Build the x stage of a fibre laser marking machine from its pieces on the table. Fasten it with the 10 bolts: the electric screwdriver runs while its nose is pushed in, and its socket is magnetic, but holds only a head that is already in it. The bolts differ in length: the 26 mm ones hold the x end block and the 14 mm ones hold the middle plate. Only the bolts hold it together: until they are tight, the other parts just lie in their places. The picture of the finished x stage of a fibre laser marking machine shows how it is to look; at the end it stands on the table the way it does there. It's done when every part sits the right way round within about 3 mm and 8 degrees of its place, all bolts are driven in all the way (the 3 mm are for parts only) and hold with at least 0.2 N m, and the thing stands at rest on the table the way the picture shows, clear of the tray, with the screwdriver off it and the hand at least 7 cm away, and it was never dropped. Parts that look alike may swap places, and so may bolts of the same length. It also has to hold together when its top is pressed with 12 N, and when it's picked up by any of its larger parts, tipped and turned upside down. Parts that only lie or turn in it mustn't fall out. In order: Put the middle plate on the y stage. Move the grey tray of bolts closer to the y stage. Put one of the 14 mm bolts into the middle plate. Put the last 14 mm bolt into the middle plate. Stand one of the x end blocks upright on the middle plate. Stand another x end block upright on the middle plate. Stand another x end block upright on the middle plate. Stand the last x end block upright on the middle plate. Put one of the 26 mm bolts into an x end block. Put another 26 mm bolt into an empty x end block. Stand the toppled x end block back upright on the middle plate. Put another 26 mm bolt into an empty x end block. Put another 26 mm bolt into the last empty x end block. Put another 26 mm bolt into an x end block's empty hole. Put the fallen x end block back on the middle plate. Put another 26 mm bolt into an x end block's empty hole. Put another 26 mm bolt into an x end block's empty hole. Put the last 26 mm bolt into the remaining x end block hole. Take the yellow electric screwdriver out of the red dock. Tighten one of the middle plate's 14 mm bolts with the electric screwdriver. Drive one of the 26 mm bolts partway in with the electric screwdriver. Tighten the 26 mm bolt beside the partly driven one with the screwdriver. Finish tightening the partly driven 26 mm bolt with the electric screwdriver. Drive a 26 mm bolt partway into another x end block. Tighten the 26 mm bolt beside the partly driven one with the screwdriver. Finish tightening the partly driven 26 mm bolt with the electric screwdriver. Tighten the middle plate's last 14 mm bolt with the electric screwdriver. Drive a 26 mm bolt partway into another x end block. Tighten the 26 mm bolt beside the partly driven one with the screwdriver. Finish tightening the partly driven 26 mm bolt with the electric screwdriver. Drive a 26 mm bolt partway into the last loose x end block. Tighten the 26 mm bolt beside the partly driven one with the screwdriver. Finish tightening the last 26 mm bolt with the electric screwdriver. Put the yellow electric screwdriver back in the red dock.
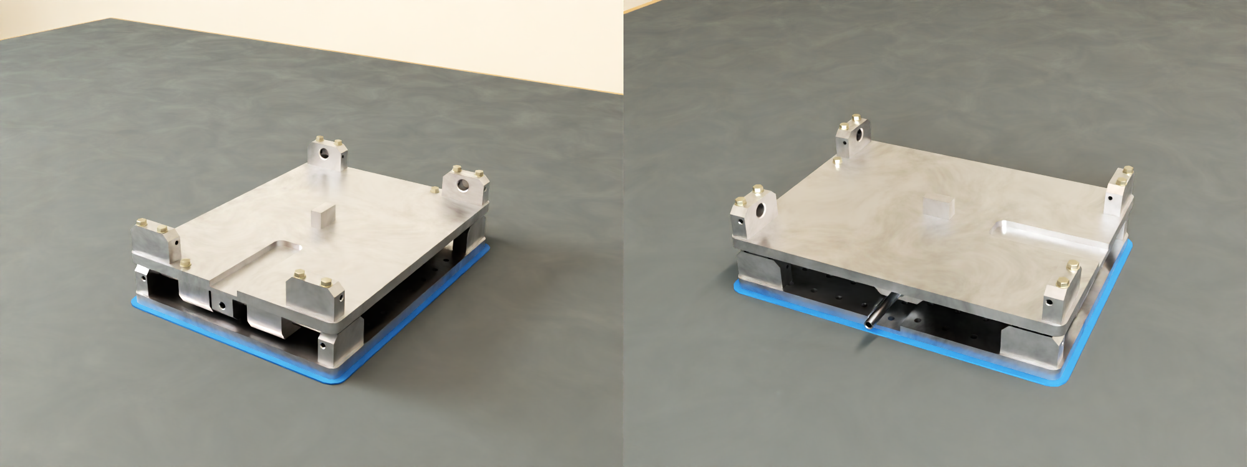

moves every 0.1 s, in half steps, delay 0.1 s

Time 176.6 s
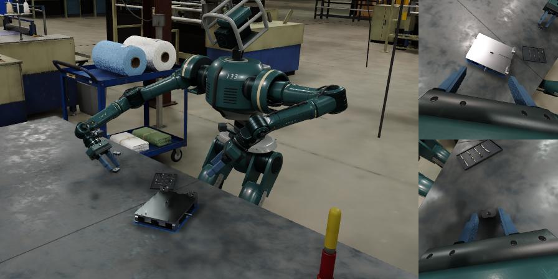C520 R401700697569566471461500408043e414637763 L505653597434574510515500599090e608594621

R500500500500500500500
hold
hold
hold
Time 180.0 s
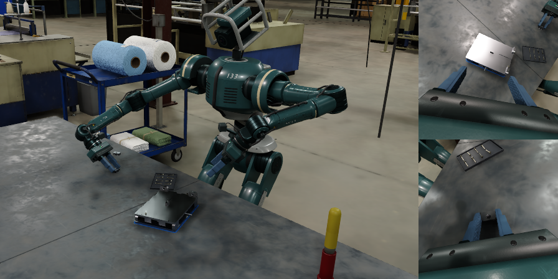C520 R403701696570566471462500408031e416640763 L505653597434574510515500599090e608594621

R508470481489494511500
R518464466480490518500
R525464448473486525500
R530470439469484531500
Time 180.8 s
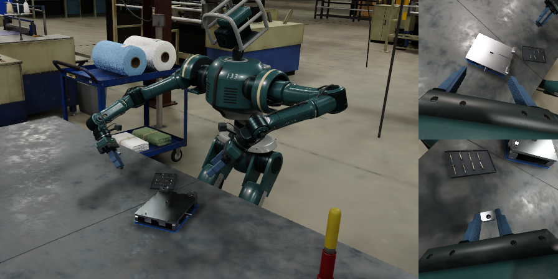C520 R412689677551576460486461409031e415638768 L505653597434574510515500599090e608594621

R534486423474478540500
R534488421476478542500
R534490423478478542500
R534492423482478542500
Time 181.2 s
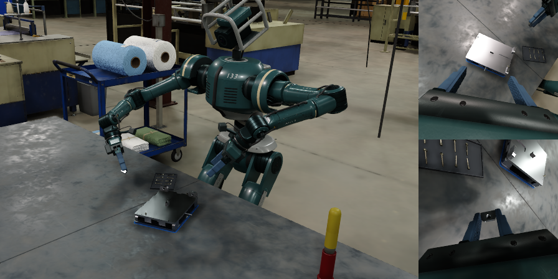C520 R419686661535580452516444419031e415639761 L505653597434574510515500599090e608594621

R536494423484478543500
R536492423484478543500
R534492425485478545500
R534492423489476545500
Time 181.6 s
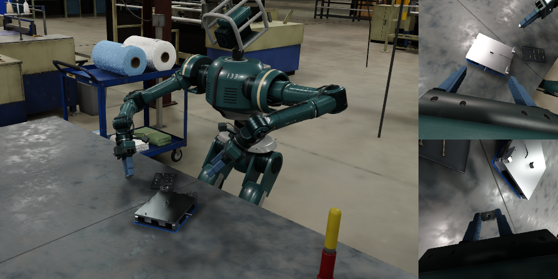C520 R427685644518582446547444432031e417639749 L505653597434574510515500599090e608594621

R536494423491476545500
R538496425493478546500
R537496427493478546500
R538494425495478546500
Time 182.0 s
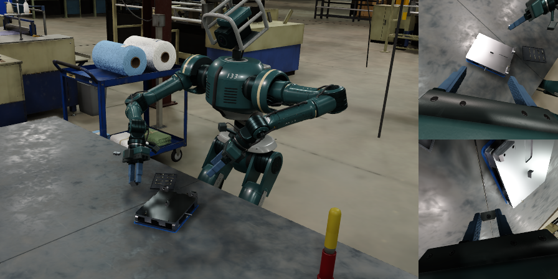C520 R435683627500581442575461446031e421637733 L505653597434574510515500599090e608594621

R536496425499480546500
R531496435502482540500
R524496446501484534500
R516498465500490524500
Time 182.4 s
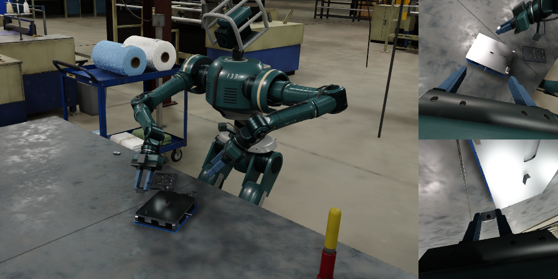C520 R443682611483578439591489460031e431633717 L505653597434574510515500599090e608594621

R510498481501494514500
R505500492
hold
hold
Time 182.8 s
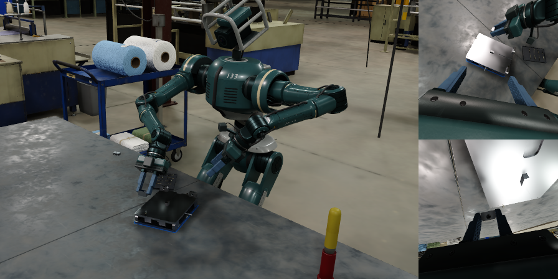C520 R446682606477575438594501465031e436631711 L505653597434574510515500599090e608594621

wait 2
B500503500
B500509500
B500516500
B500522500
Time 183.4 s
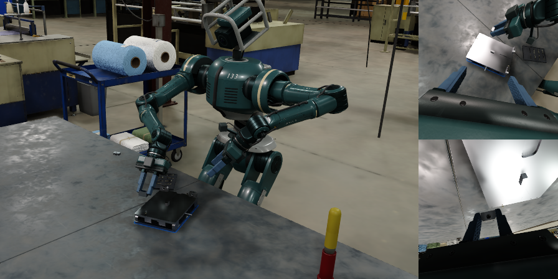C520 R447682605477575438594500465031e437631710 L506653597434574509515500599090e609594620

B500527500
B500531499
B499533499
B499534500
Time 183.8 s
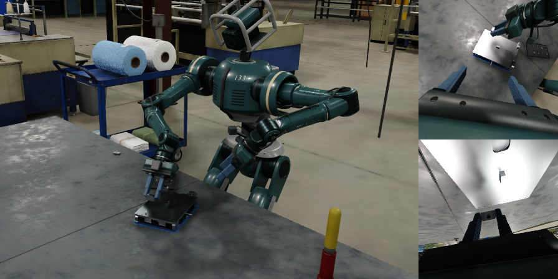C520 R455682597477575438594500465031e445631703 L514653589434574510515500599090e617594612

B500534500
B500533500
R500500500 B500530500
B500526500
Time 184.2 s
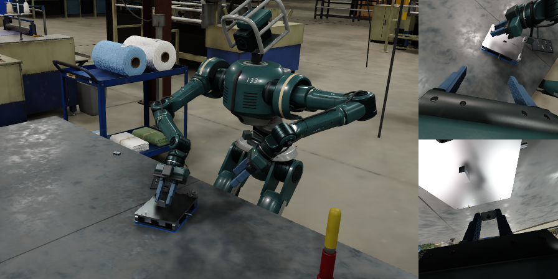C520 R466682587477575439594500465031e456631692 L524653578434574510515500599090e628594601

B500521499
B500515499
B500508500
hold
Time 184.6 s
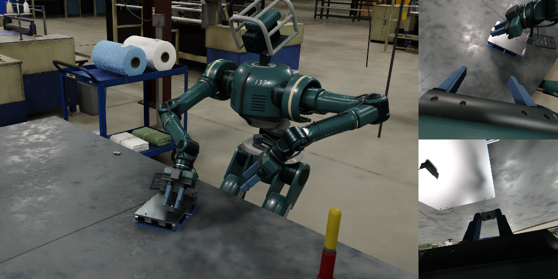C520 R472682580477575439594500465031e462631686 L531653572434574510515500599090e635594595

hold
hold
hold
hold
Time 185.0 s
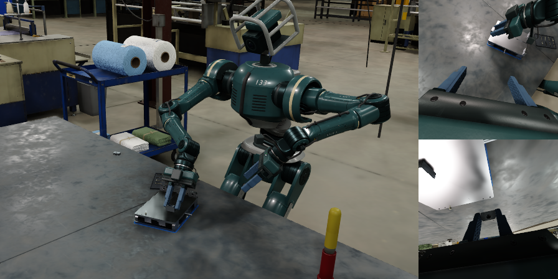C520 R473682580477575439594500465031e463631686 L532653572434574510515500599090e635594594

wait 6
R500502500
R500506500
R502512500
R502518500
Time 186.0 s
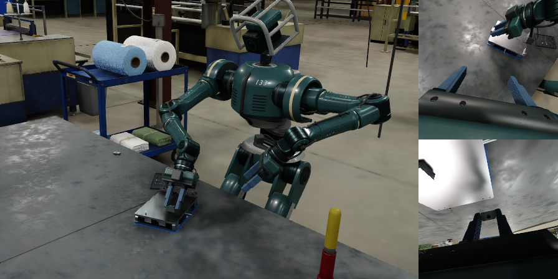C520 R473682580477575439594500465031e463631686 L532653571434574510515500599090e635594594

R502522500
R502524500
R502520502
R502512502
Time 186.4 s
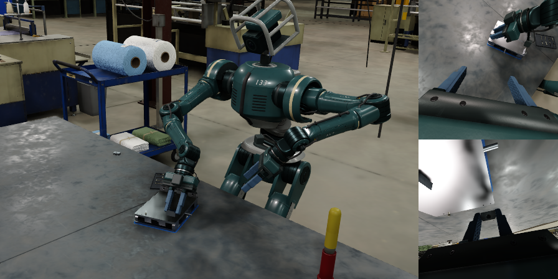C520 R473687580477575439594500465031e464633685 L532653571434574510515500599090e635594594

R500506500
hold
hold
hold
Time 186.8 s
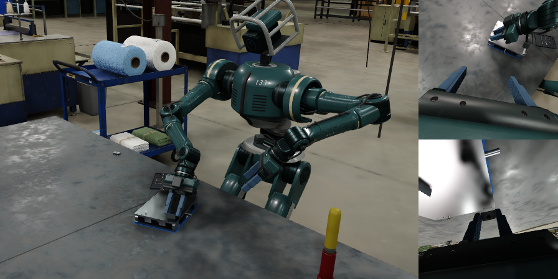C520 R473689580477575439594500465031e464634685 L532653571434574510515500599090e635594594

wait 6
R500504500
R498508500
R498512498
R498510498
R500506500
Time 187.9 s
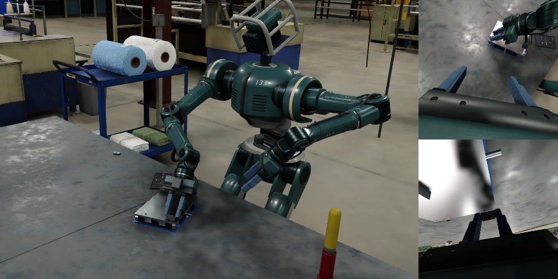C520 R473690580477575439594500465031e465635685 L532653571434574510515500599090e635594594

R500504500
R500504500
R500506500
hold
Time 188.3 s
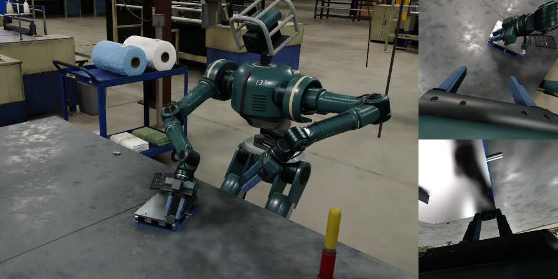C520 R473691580477575439594500465031e465635685 L532653571434574510515500599090e635594594

R500506500
R500500500
hold
hold
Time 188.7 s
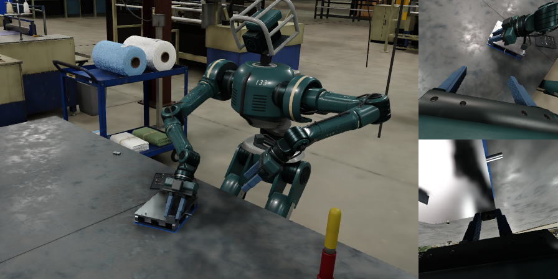C520 R473691580477575438594500465031e465635685 L532653572434574510515500599090e635594594

hold
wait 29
R500500500500500500515
R500500500500500500508
hold
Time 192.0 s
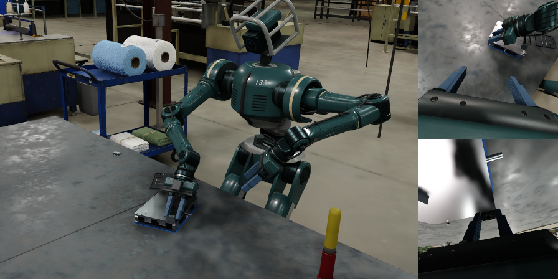C520 R473691580477575439594500465033e465635685 L532653571434574510515500599090e635594594

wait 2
R500498500
R500492502
R502484504
R501478510500502498500
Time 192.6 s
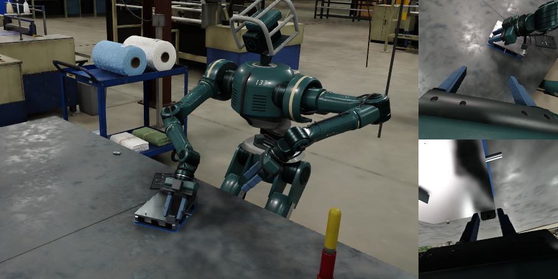C520 R473691580477575439594500465039e465635685 L532653571434574510515500599090e635594594

R496466518501506494500
R491456527503512488500
R482454540506520482500
R473460554508526477500
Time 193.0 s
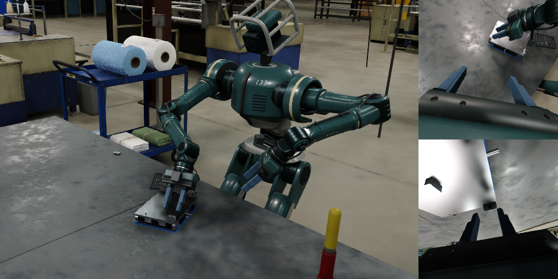C520 R472684584477577440592496460039e461632688 L532653571434574510515500599090e635594594

R465470565511532475500
R461478572511534473500
R460486574511536473500
R462490575513536475504
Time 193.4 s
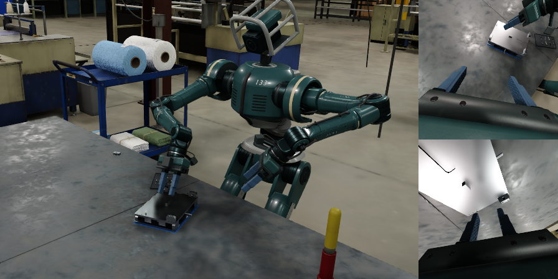C520 R465676597480584450579484440039e452629697 L532653571434574510515500599090e635594594

R462494577512538477500e475506548
R458496580512538479500
R458498580512538479497
R458498578514540479500
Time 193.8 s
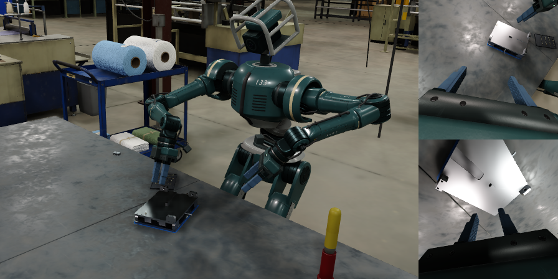C520 R456674614483591463556478420043e446630708 L532653571434574510515500599090e635594594

R458502576514540481500
R458504576514540483500
R460504576514540485500
R462504577515540487500
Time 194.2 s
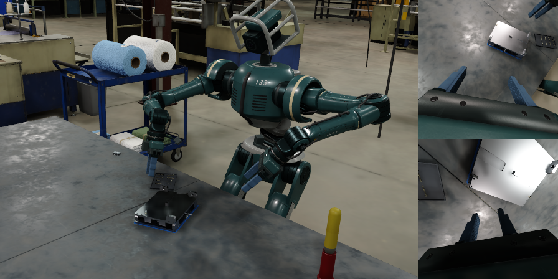C520 R447674631487596476526480406040e442629718 L532653571434574510515500599090e635594594

R462504577515540487500
R460504578515540489504
R458504578515540489500
R458506578515542491500
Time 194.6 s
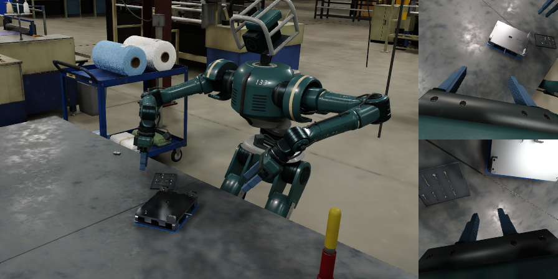C520 R438675648491599490495490401044e439628729 L532653571434574510515500599090e635594594

R456508576517542494500
R456508576517540496500
R458506578517542496500
R460506578518542498503
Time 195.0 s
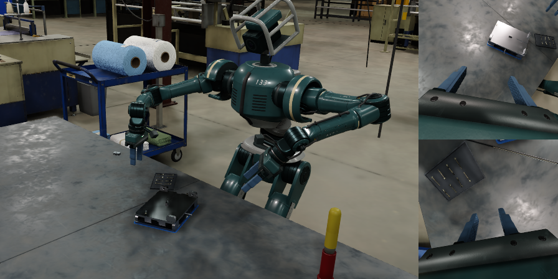C520 R429677665495600504464502407044e438627738 L532653571434574510515500599090e635594594

R460508576518540498500
R462510577518540500495
R460512578520540502500
R460512576520540504500
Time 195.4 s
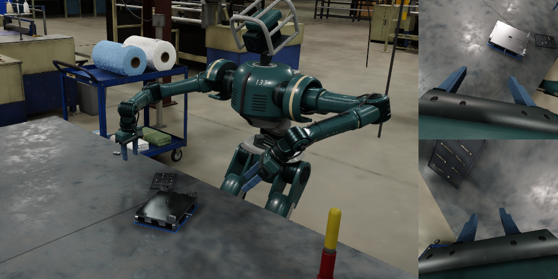C520 R420679682500598518437514424045e438626746 L532653571434574510515500599090e635594594

R462512577520540506500
R462512579520540506500
R462512579520538506500
R462512577521538508500
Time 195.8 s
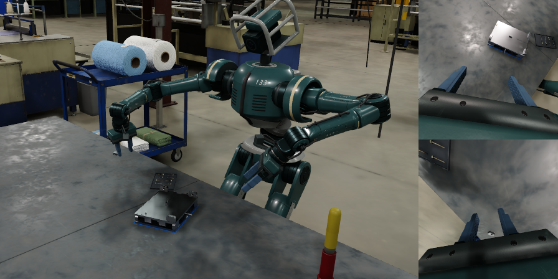C520 R411681700504595531417521449042e438625752 L532653571434574510515500599090e635594594

R462514575521538510500
R462514575521536512500
R464514577523536512500
R464518579523536514500
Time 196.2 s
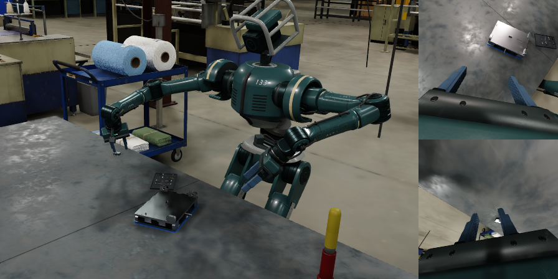C520 R403684716509589544405520478042e439625755 L532653571434574510515500599090e635594594

R466522575522534516500
R469526573522534516500
R474532564521530514500
R481536552519526514500
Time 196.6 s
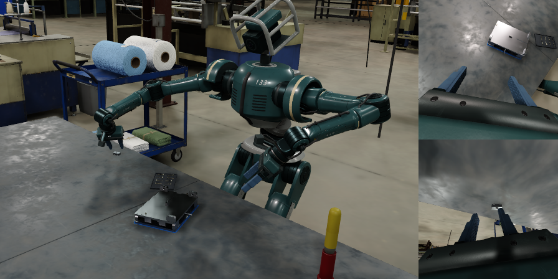C520 R396688733513582556401510508042e439626756 L532653571434574510515500599090e635594594

R488528537515520512500
R494520521509512509500
R495510510
R498502502502500500500
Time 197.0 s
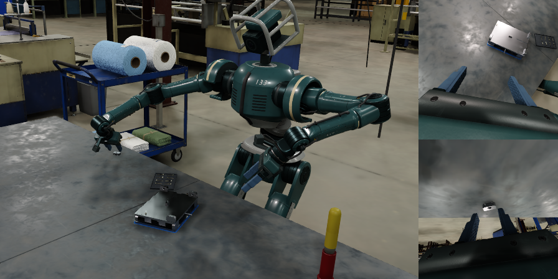C520 R393695742516577562403501524042e440629753 L532653571434574510515500599090e635594594

hold
hold
hold
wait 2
R502504504
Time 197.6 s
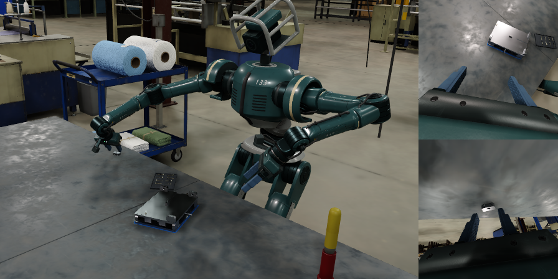C520 R393695742516576563403500524042e440629752 L532653571434574510515500599090e635594594

R501510506
R501516510
R501520512498500500500
R503518512
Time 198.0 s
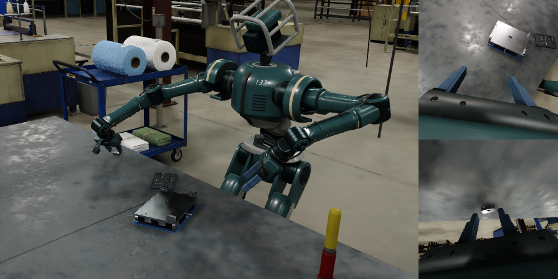C520 R393697744516576563403500524042e440630753 L532653571434574510515500599090e635594594

R503516510
R501512508
R499508506500500500477
hold
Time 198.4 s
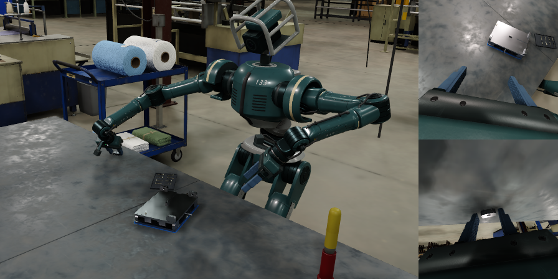C520 R394700746516577562403501524042e440631754 L532653571434574510515500599090e635594594

hold
hold
hold
hold
hold
R500502500
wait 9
R502498500
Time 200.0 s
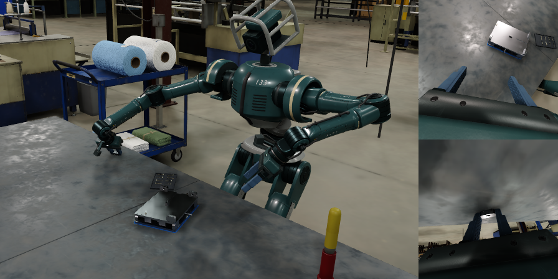C520 R394701746516577562403501524031e441631754 L532653571434574510515500599090e635594594

R502494500
R503482494498500502500
R506468482494500503500
R512458463487500505500
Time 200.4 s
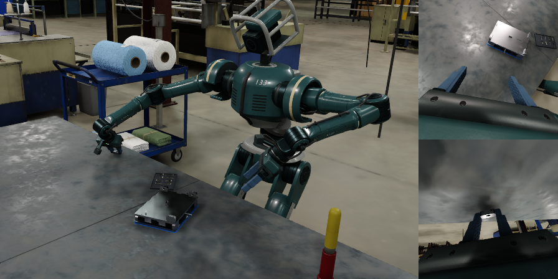C520 R394698745515578561403500524031e441630755 L532653571434574510515500599090e635594594

R518454443481502506500
R524454424475502508500
R529458408473502509500
R534466401473502509500
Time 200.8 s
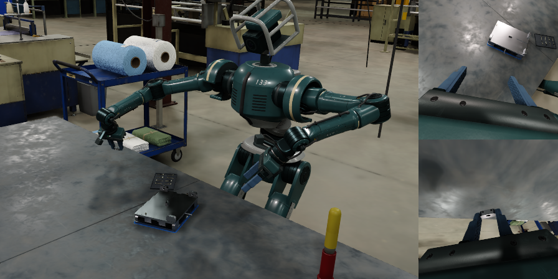C520 R398688732510587549403498524031e440625760 L532653571434574510515500599090e635594594

R536474399473502509500
R534480397473502509500
R530482397473502509500
R531484395471500509500
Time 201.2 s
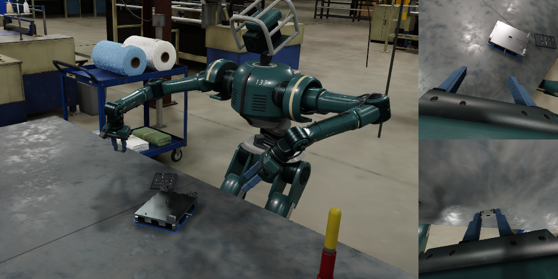C520 R406683709504595530404496526031e440625759 L532653571434574510515500599090e635594594

R533488395471500509500
R533490395471502509500
R533492393473502509500
R535490395473502509500
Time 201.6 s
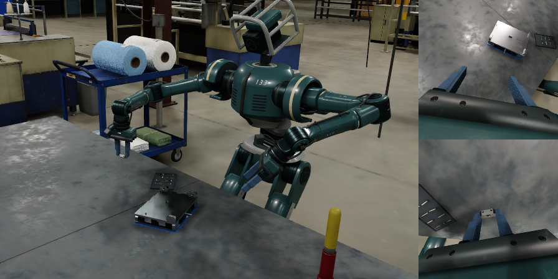C520 R413680686497600509404494528031e439627753 L532653571434574510515500599090e635594594

R535488395471500509500
R536488397471500509500
R539492395471502509500
R536494397471502507500
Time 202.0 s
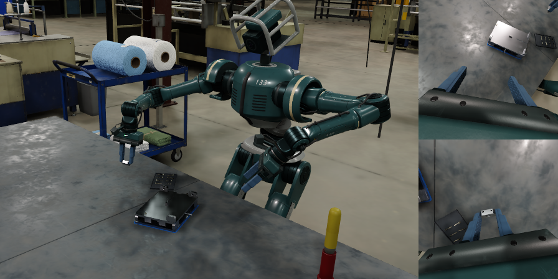C520 R421678663490599488405494530031e439630744 L532653571434574510515500599090e635594594

R534494399471502507500
R532496399471502509500
R532498397471500509500
R534500397471500507500
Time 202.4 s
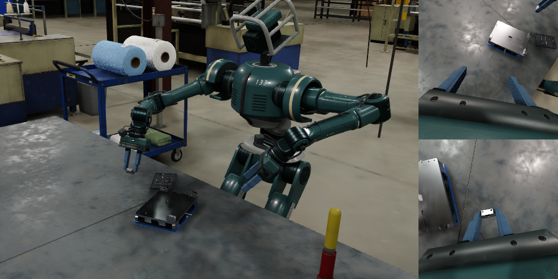C520 R428677641484593468406495533031e441635734 L532653571434574510515500599090e635594594

R536500397471500507500
R537504395471502509500
R537508393471502509500
R535514395471500507500
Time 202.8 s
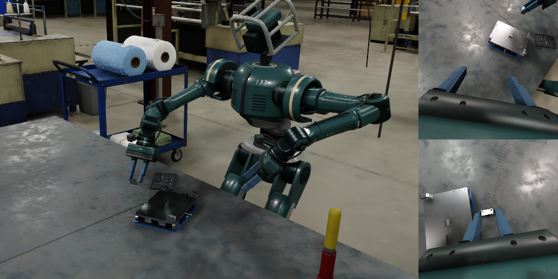C520 R436678618478583449406497534031e445640721 L532653571434574510515500599090e635594594

R530520401471500507500
R527530412473500507500
R525536428477500508500
R517538451481500506500
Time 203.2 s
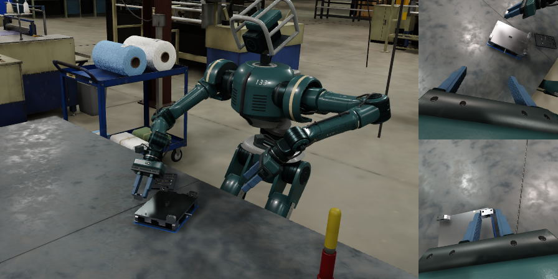C520 R443683597475570433406499535031e453646709 L532653571434574510515500599090e635594594

R509532473488500503500
R503524490
R498514498
hold
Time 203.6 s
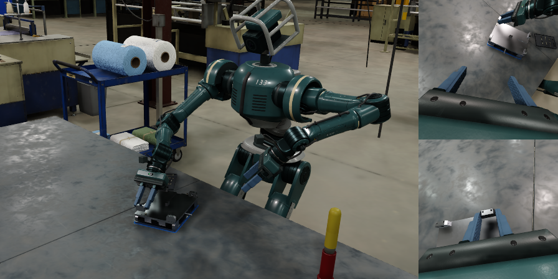C520 R445689591474565428406500535031e459650705 L532653571434574510515500599090e635594594

hold
hold
R500500500
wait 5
R500504500
R498508500498500500500
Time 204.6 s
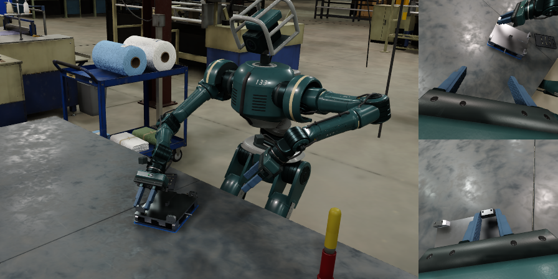C520 R445689591474565428406500535031e459650705 L532653571434574510515500599090e635594594

R496510500
R496508500
R498506500
R500506500
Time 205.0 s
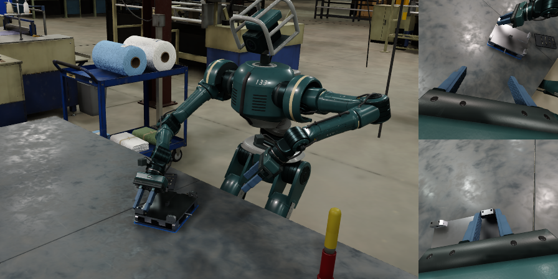C520 R444691591474564428406500535031e459651705 L532653571434574510515500599090e635594594

R500506500
R500504500
R500506500
hold
R500500500
